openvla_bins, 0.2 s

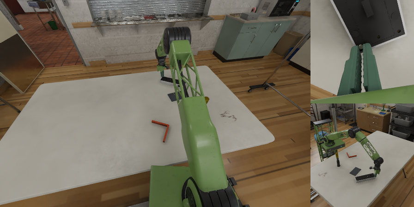R 76 -278 1216, 11 70 70, -51 65 -57, 6. Base. Head 2 48. Camera 747, 0 -67 -74

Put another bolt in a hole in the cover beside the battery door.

128 128 128 128 128 128 0 128 128 128 128 128
